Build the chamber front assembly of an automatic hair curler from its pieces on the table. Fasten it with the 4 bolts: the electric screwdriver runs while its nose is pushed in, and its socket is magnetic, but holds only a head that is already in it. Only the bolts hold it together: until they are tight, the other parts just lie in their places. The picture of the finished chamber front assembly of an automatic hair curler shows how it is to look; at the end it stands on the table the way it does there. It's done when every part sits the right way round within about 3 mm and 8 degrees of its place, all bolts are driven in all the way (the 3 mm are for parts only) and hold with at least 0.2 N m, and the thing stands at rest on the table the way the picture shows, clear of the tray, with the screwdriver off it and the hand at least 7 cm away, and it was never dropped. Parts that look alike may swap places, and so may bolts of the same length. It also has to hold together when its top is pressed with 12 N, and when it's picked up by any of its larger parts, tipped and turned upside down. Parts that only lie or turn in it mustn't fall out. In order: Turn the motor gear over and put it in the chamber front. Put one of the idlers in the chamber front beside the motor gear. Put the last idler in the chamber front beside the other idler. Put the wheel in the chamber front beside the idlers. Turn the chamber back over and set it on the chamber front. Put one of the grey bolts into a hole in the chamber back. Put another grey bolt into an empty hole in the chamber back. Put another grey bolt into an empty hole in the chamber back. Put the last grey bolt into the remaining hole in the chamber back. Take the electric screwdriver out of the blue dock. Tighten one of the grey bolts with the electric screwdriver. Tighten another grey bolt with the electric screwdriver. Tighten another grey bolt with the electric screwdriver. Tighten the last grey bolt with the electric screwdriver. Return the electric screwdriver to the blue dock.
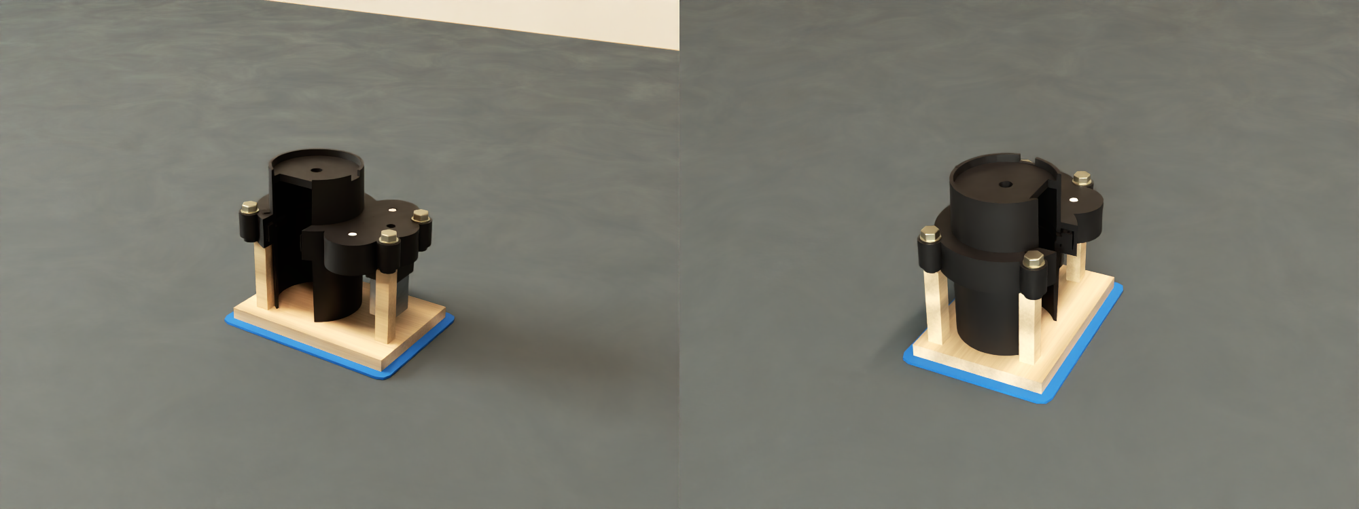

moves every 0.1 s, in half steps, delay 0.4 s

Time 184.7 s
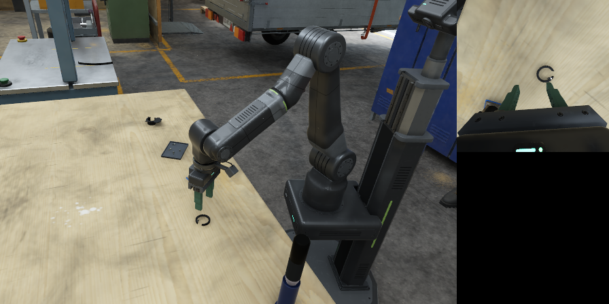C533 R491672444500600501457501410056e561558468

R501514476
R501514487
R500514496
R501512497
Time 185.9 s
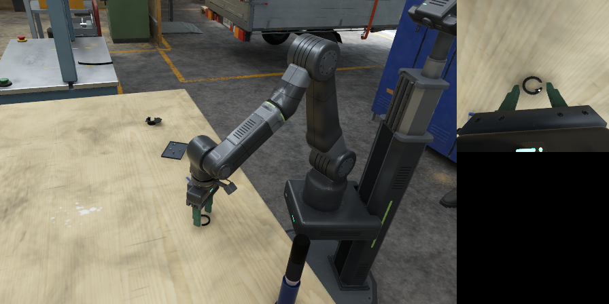C533 R491680435500600501456501410056e557562461

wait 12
R503500501500500500460
R503500501500500500460
R501498502498500501460
R501498502
R501498502500500500460
R503498501500500500490
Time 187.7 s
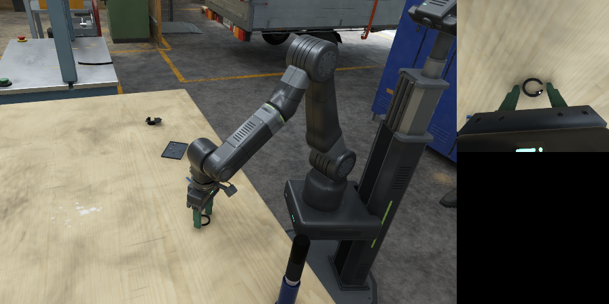C533 R491681435500600501456501410056e556562461

R503498501500500500490
R501498502500500500490
hold
hold
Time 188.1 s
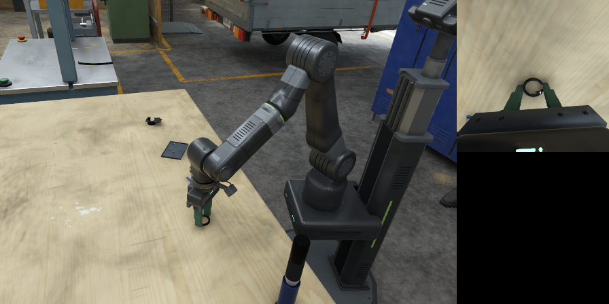C533 R491681435500600500456500410042e556562461

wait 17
R503488501500498500500
R501470504500496500500
R501460513499480498500
R500460526499458498500
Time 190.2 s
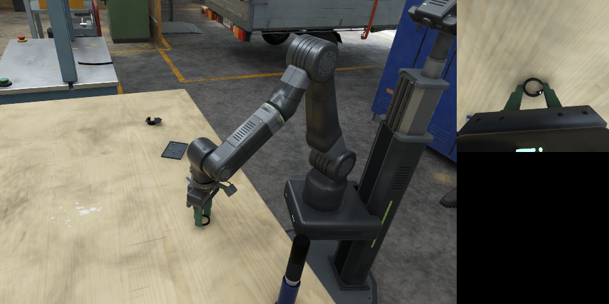C533 R491681435500600500456500410042e556562461

R498470538499442496500
R496482545500432496500
R496488545501430497500
R496488545501430497500
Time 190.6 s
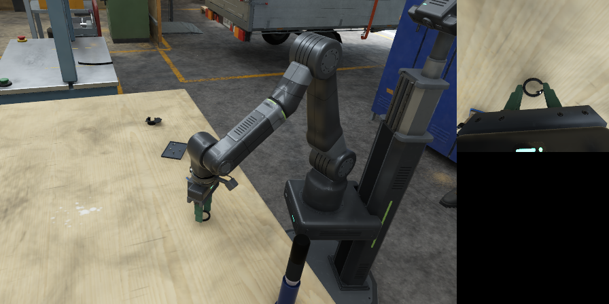C533 R491675437501600500467500406042e560560465

R497486546501428497500
R498488544503428497500
R498488544503428497500
R498488544503428497500
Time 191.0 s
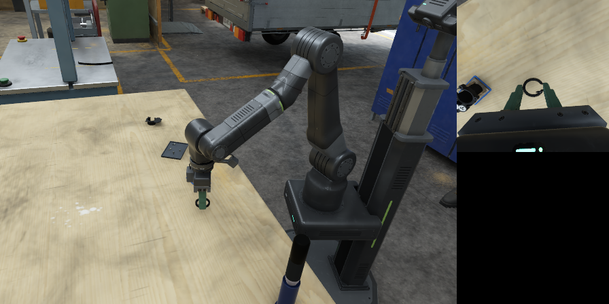C533 R490671446503600501518500402042e560559469

R497488546504430499500
R495490545504430499500
R495490545504428499500
R495488545504428499500
